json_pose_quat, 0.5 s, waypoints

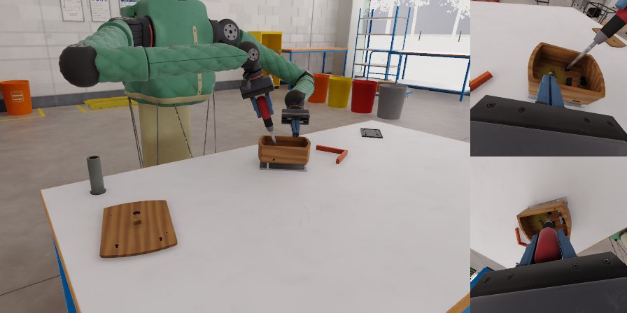R 656 50 210, 12 32 -94, -67 -67 -32, 35. L 638 224 105, 68 -57 -46, -64 -76 0, 2. Camera 1578 -705 477, -78 53 -34, 56 83 1
{"right": {"position": [0.656, 0.050, 0.210], "rotation": [0.173, -0.915, 0.365, 0.002], "gripper": 0.035}, "left": {"position": [0.638, 0.224, 0.105], "rotation": [0.179, 0.802, -0.293, 0.489], "gripper": 0.002}}

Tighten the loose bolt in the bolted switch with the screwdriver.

{"right": {"position": [0.659, 0.055, 0.210], "rotation": [0.167, -0.915, 0.366, 0.003], "gripper": 0.001}, "left": {"position": [0.639, 0.224, 0.103], "rotation": [0.178, 0.804, -0.292, 0.486], "gripper": 0.000}}
